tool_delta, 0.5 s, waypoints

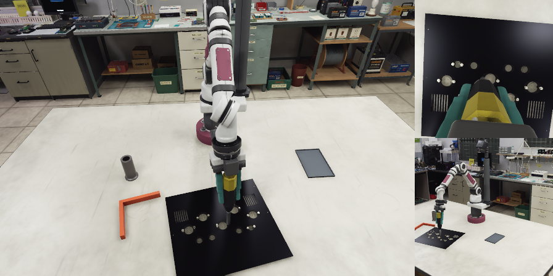R 40 536 426, 4 98 -18, -97 0 -23, 33. Camera 675, -2 62 78, 100 3 0

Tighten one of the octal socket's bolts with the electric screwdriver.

R500500502500500500467
